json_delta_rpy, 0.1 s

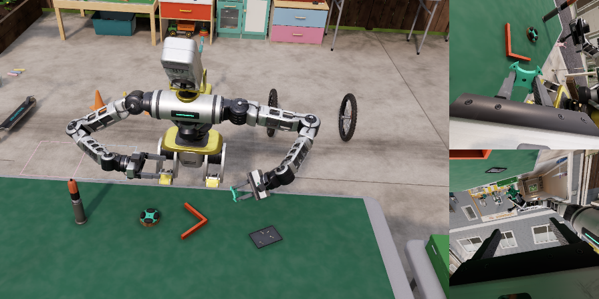R 312 -69 203, 0 100 0, -100 0 0, 100. L 359 247 148, 0 -82 -57, -68 -42 61, 37. Base. Camera 1525 248 1286, -78 -4 -62, -9 99 5

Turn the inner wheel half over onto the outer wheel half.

{"left": {"position": {"x": -4.3, "y": -21.4, "z": 4.8}, "rotation": {"roll": -3.0, "pitch": -0.2, "yaw": -0.1}, "grip": 0.29}}
